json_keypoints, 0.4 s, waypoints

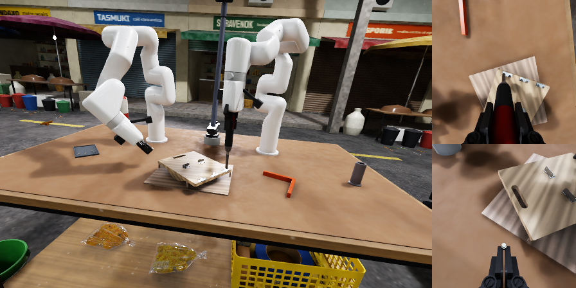R 405 -232 82, -34 57 -75, 85 52 1, 2. L 439 119 231, 1 0 -100, 95 -32 1, 30. Camera 1171 141 391, -94 -9 -32, -12 99 7
{"right": {"points": [445.9, -299.6, 172.1, 395.6, -237.3, 82.0, 414.3, -225.9, 82.2]}, "left": {"points": [437.3, 118.5, 351.2, 462.5, 110.7, 231.5, 415.6, 126.6, 230.8]}}

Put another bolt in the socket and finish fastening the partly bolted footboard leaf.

{"right": {"points": [445.8, -298.9, 172.7, 396.5, -236.8, 82.1, 413.5, -226.4, 82.2]}, "left": {"points": [437.8, 118.0, 356.2, 456.3, 112.7, 236.4, 422.8, 124.0, 236.0]}}
